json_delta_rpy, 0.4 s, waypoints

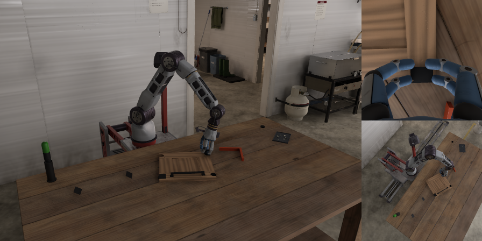R 726 207 34, -11 -25 -96, -90 44 -1, 17, tips 18 -20 128, 18 14 127, -18 27 131, -18 -27 131. Base. Camera 2031 -683 881, -81 45 -38, 49 87 0

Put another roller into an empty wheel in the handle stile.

{"arm": {"position": {"x": -0.9, "y": 0.8, "z": -2.1}, "rotation": {"roll": -1.3, "pitch": 1.0, "yaw": 0.0}, "thumb": {"thumb_x": 0.0, "thumb_y": -0.6, "thumb_z": 0.1}, "index": {"index_x": 0.0, "index_y": 0.2, "index_z": 0.0}, "middle": {"middle_x": 0.0, "middle_y": -10.9, "middle_z": -4.0}, "ring": {"ring_x": 0.0, "ring_y": 10.9, "ring_z": -4.0}}, "base": {"forward": 0.0, "left": -0.6, "turn_left": 0.0}}
